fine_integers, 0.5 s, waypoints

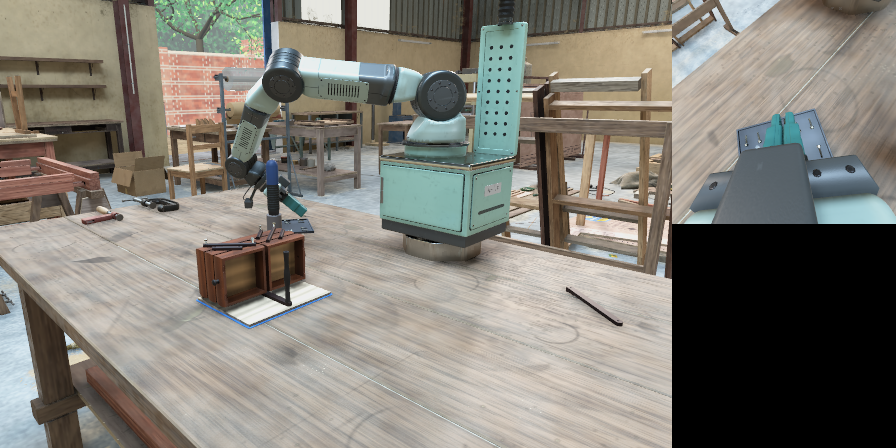R 112 -413 54, -56 50 -66, 65 76 1, 6. Camera 1030 668 389, -68 -69 -26, -71 70 -1
11222,-41338,5424,-8009,-21776,-3824,633

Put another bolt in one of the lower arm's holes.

17661,-34520,21805,-6913,-25389,-5156,546
